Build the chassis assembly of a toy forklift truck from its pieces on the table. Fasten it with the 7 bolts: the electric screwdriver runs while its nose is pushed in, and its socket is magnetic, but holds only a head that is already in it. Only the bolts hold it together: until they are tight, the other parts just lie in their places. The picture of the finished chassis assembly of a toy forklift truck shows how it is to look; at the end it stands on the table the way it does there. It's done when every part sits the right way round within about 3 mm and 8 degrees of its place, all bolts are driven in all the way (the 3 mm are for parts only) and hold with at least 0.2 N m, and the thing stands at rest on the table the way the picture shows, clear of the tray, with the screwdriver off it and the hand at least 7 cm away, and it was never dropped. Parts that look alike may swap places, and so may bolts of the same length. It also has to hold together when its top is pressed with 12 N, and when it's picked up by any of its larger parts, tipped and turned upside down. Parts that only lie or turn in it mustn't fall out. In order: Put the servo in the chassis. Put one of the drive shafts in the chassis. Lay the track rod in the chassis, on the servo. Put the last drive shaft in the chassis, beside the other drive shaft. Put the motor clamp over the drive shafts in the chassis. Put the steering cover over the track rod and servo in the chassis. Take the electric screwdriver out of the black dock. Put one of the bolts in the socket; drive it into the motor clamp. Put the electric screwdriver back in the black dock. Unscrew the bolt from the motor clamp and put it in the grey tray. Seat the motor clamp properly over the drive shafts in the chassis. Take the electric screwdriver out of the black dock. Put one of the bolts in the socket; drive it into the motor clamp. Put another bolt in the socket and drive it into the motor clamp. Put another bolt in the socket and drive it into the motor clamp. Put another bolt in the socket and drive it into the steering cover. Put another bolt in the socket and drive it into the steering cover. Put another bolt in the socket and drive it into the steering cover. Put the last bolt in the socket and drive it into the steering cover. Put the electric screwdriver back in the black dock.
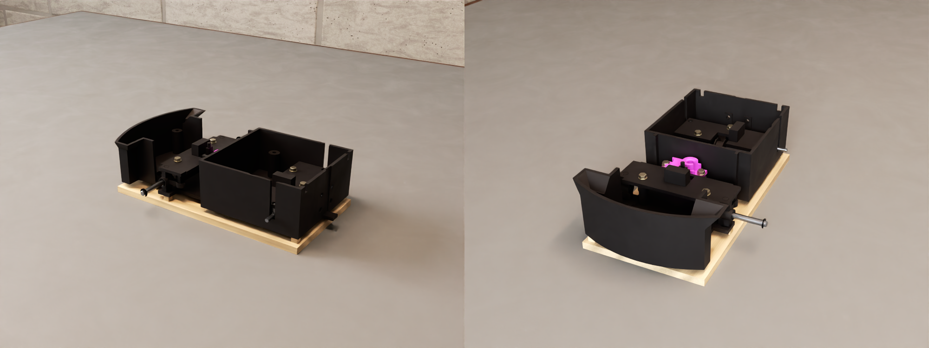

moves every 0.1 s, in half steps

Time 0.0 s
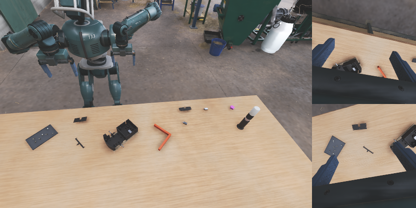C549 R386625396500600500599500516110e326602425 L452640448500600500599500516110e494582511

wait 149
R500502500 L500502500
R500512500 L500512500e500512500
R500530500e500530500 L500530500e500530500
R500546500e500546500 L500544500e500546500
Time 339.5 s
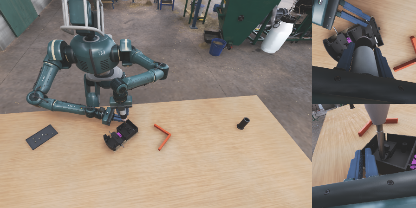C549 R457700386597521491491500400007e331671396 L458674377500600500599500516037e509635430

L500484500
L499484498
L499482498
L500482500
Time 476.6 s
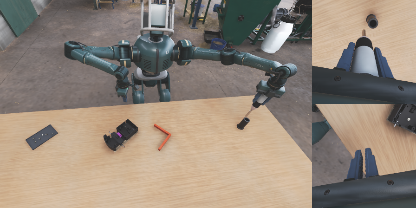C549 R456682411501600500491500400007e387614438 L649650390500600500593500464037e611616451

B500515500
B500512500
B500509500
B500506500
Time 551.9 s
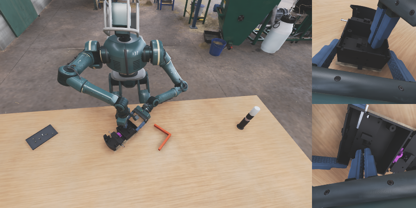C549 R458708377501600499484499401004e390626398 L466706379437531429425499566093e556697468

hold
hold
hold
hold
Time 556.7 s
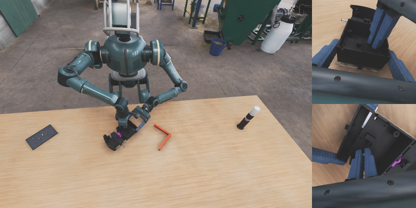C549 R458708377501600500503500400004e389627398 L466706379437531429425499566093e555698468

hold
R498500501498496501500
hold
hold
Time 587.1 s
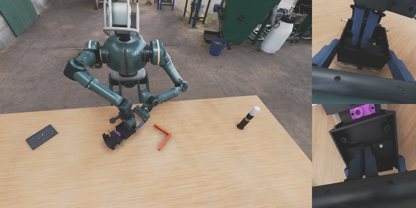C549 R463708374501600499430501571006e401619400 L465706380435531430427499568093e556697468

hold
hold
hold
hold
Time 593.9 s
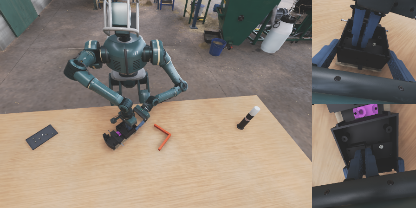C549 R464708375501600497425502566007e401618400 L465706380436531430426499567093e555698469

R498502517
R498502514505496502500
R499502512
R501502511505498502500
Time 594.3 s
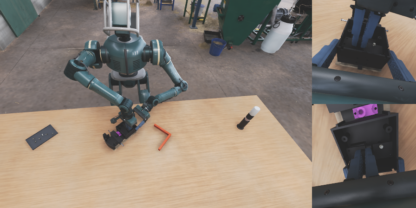C549 R464708375501600498425502566007e401619400 L465706380436531430426499567093e556697469

R502502508505498502500
R501502506505498502500
R501502506
R500502504503498501500
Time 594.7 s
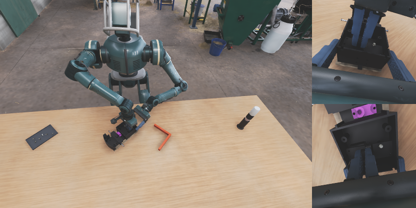C549 R464708374500600499426501568007e402619400 L466706380436531429426499567093e555697469

R500502504503500501500
R501502502503500501500
R501500502503500501500
R502500499503500501500
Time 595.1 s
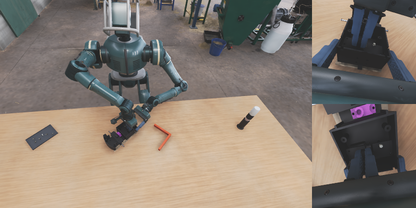C549 R465708374500600499428501569007e402620400 L466706379436531429425499567093e556697469

R504500498503502501500
R503500496
R503500496500502500500
hold
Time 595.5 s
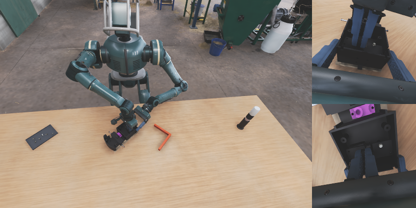C549 R465708373500600500428500570006e403620400 L466706379437531429425499566093e556697468

R500500500
hold
hold
hold
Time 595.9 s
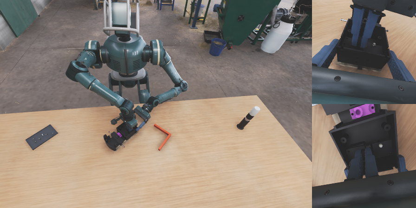C549 R465708373500600500429500570006e403620400 L466706379437531429425499566093e556697468

hold
hold
hold
hold
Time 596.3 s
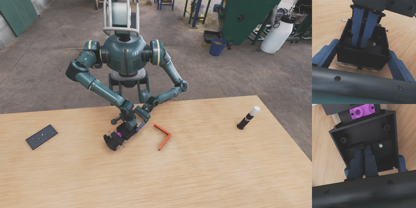C549 R465708373500600500429500570006e403620400 L466706379437531429425499566093e556697468

hold
hold
hold
hold
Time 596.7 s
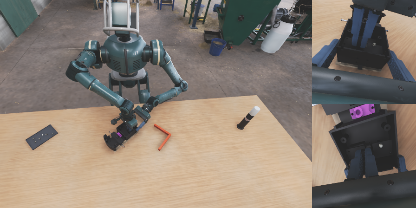C549 R465708373500600500429500570006e403620400 L466706379437531429425499566093e556697468

hold
hold
hold
hold
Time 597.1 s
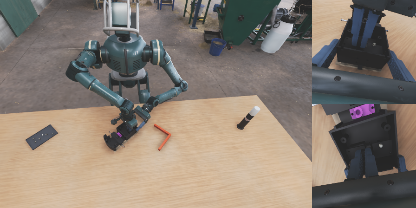C549 R465708373500600500429500570006e403620400 L466706379437531429425499566093e556697468

hold
hold
hold
hold
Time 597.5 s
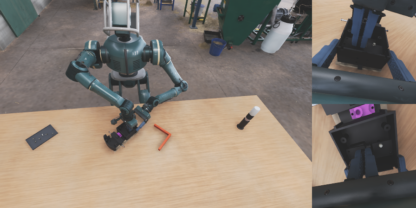C549 R465708373500600500429500570006e403620400 L466706379437531429425499566093e556697468

hold
hold
R500498500
hold
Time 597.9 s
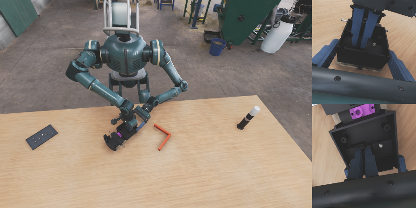C549 R465708373500600500429500570006e403620400 L466706379437531429425499566093e556697468

R502496499
hold
hold
R500496500
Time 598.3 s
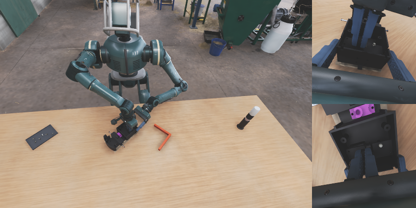C549 R465708373500600500428500570006e403620400 L466706378437531429425499566093e556697468

R501494502
hold
R501494502
hold
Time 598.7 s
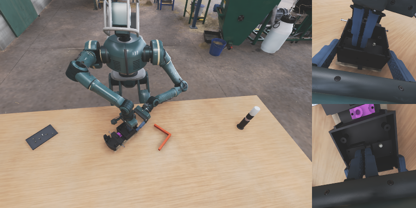C549 R465708373500600500429500570006e403620400 L466706379437531429425499566093e556697468

hold
hold
hold
hold
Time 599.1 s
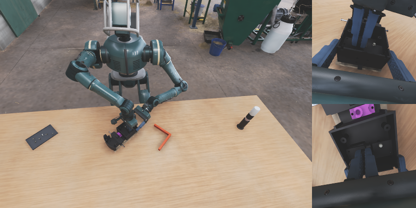C549 R465708373500600500429500570006e403620400 L466706379437531429425499566093e556697469

hold
hold
hold
hold
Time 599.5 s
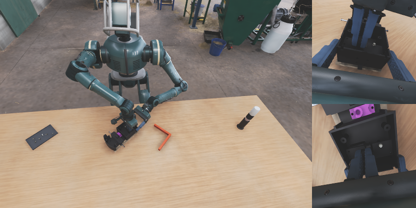C549 R465708373500600499429500570006e403620400 L466706379437531429425499566093e556697469

hold
hold
hold
hold
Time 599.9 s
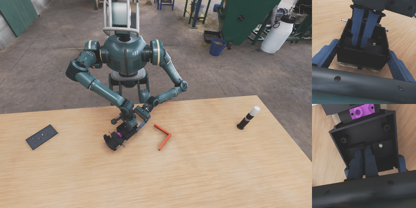C549 R465708373500600499429500570006e403620400 L466706379437531429425499566093e556697469

hold
hold
hold
hold
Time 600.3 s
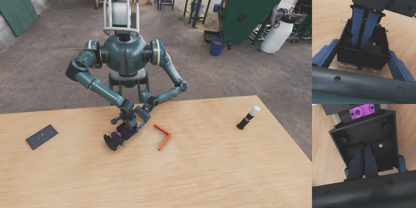C549 R465708373500600500429500570006e403620400 L466706379437531429425499566093e556697469

hold
hold
hold
hold
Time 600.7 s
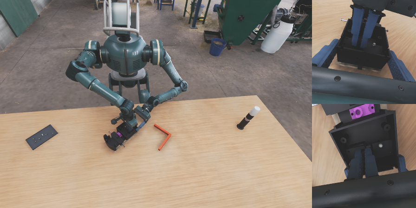C549 R465708373500600500429500570006e403620400 L466706379437531429425499566093e556697469

hold
hold
hold
hold
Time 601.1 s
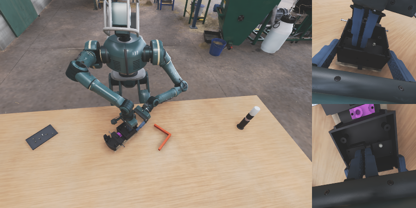C549 R465708373500600500429500570006e403620400 L466706379437531429425499566093e556697469

hold
hold
hold
hold
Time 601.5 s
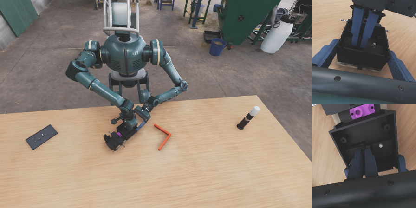C549 R465708373500600500429500570006e403620400 L466706379437531429425499566093e556697469

hold
hold
hold
hold
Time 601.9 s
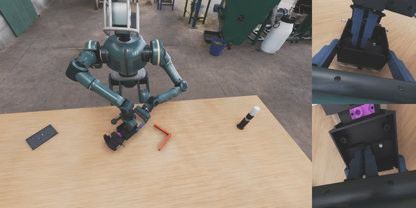C549 R465708373500600500429500570006e403620400 L466706379437531429425499566093e556697469

hold
hold
hold
hold
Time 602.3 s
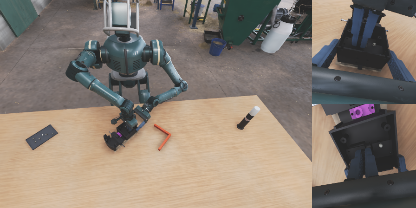C549 R465708373500600500429500570006e403620400 L466706379437531429425499566093e556697469

hold
hold
hold
hold
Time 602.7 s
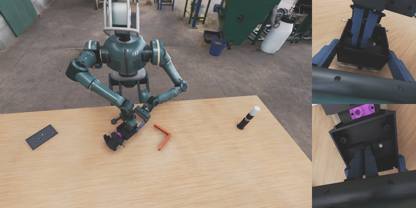C549 R465708373500600500429500570006e403620400 L466706379437531429425499566093e556697469

hold
hold
hold
R502498499
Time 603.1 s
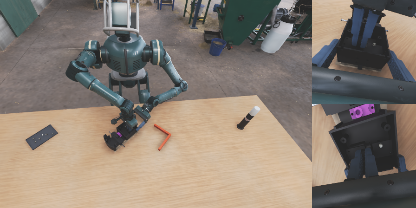C549 R465708373500600500429500570006e403620400 L466706379437531429425499566093e556697469

R502500499
R500500500
R500502500
hold
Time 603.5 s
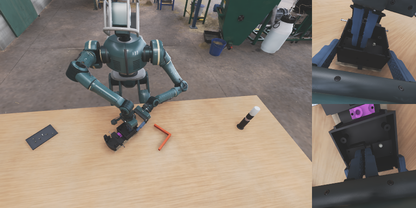C549 R465708373500600500428500570006e403620400 L467706378437531429425499566093e555697469

hold
hold
hold
hold
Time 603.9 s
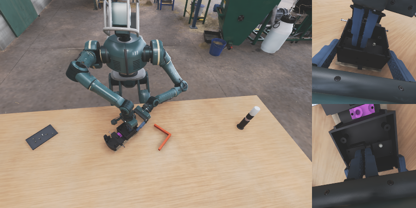C549 R465708373500600500428500570006e403620400 L467706378437531429425499566093e555697469

hold
hold
hold
hold
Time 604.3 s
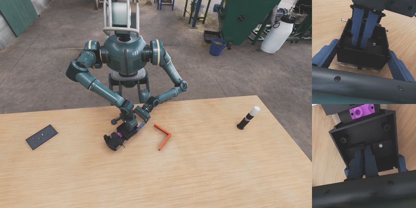C549 R465708373500600500428500570006e403620400 L467706378437531429425499566093e555697469

R501502502
R500502504500498500500
R503502505
R505502509501496502500
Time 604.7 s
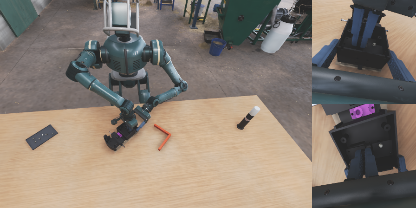C549 R465708373500600500428500570006e403620400 L467706379437531429425499566093e555697469

hold
R506502511
R506502512502496499500
R507502514502494499500
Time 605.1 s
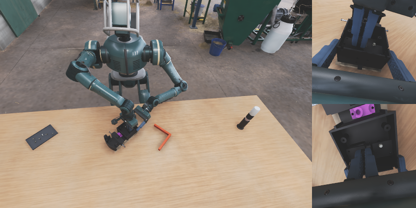C549 R466708373500600499427501569006e403620400 L467706379438531428424499565093e555698469

R508502516
R509502518503494501500
R509502518503494501500
R513502520503492501500
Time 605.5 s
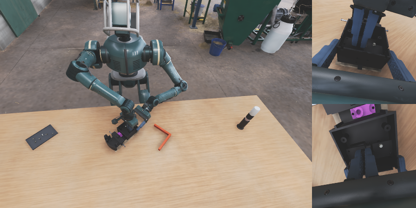C549 R466708374500600499427501568006e403620400 L467706379438531428424499565093e555698470

R513502520
R514502522504492500500
hold
hold
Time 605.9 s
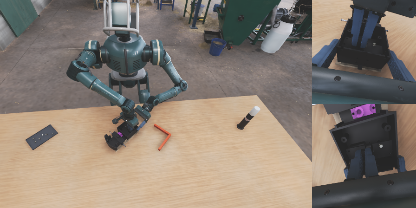C549 R466708374499600498426501567007e404620400 L467706379438531428424499565093e555698470

hold
hold
hold
hold
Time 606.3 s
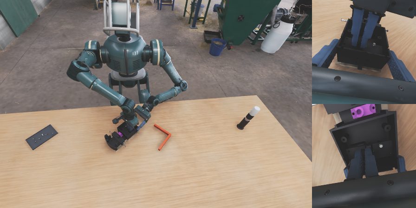C549 R466708374499600498426501567007e404620400 L467706380438531428424499565093e555698470

hold
hold
R513502520
R514502522
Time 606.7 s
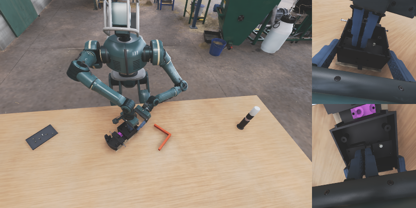C549 R466708374499600498426501567007e404620400 L467706380438531428424499565093e556698470

R515502524
R516502526505492497500
R515502528
hold
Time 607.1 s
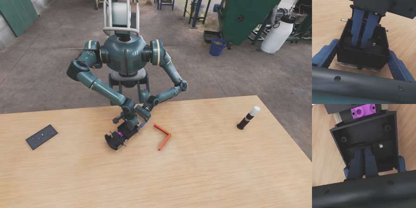C549 R466708374499600497425501567007e404619400 L467706380438531428424499565093e556698471

R516502528
R516502528
R517502529508492498500
R518502531
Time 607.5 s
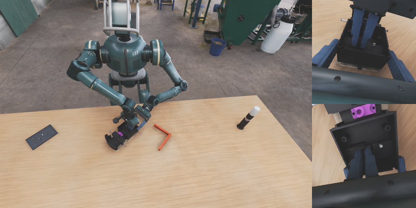C549 R466708374499600497425501566007e404619400 L468706380438531428424499565093e556698471

hold
hold
hold
hold
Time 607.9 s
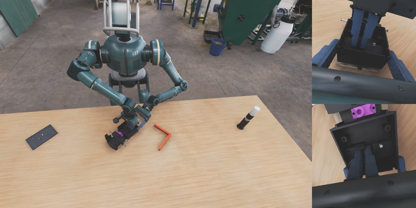C549 R467708375499600497425501566007e404619401 L468706380438531428424499565093e556698471

hold
hold
hold
hold
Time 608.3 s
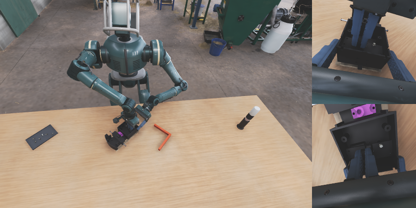C549 R467708375498600497425501566007e404619401 L468706380438531428424499565093e556698471

hold
hold
hold
hold
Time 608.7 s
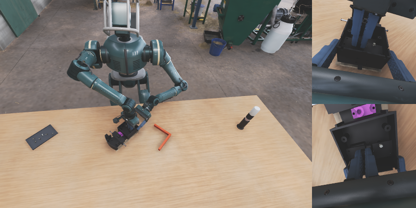C549 R467708375498600497425501566007e404619401 L468706380438531428424499565093e556698471

hold
hold
hold
hold
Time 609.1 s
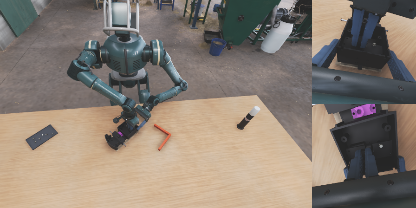C549 R467708375498600497425501566007e405619401 L468706380438531428424499565093e556698471

hold
hold
hold
hold
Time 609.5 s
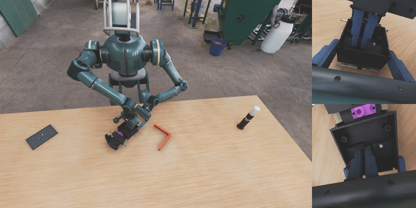C549 R467708375498600497425501566007e405619401 L468706380438531428424499565093e556698471

hold
hold
hold
hold
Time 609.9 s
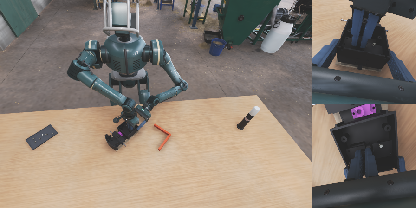C549 R467708375498600497425501566007e405619401 L468706380438531428424499565093e556698471

hold
hold
hold
hold
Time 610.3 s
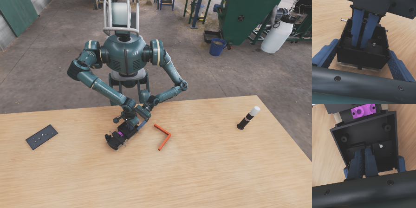C549 R467708375498600497425501566007e405619401 L468706380438531428424499565093e556698471

hold
hold
hold
hold
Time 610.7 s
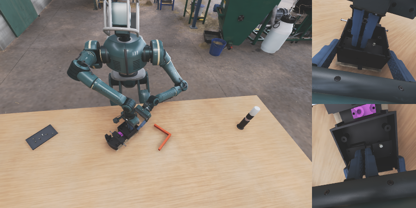C549 R467708375498600497425501566007e405619401 L468706380438531428424499565093e556698471

hold
hold
hold
hold
